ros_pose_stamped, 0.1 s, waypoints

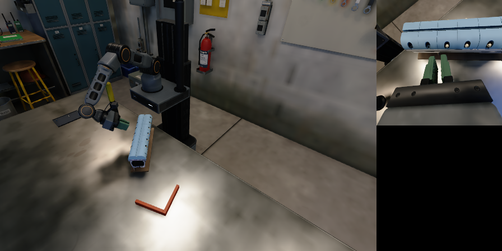R 463 278 865, -66 51 -55, 59 81 4, 11. Base. Camera 835 1017 1476, -60 -51 -62, -66 75 2
pose: {position: {x: 0.4631, y: 0.2782, z: 0.8653}, orientation: {x: -0.266, y: -0.840, z: -0.162, w: 0.445}}
gripper: {position: 0.0110}
base: {forward: 0.0000, left: 0.0000, turn_left: 0.000}

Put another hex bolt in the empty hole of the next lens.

pose: {position: {x: 0.4734, y: 0.2470, z: 0.8598}, orientation: {x: -0.206, y: -0.872, z: -0.122, w: 0.428}}
base: {forward: 0.0000, left: 0.0000, turn_left: -0.001}
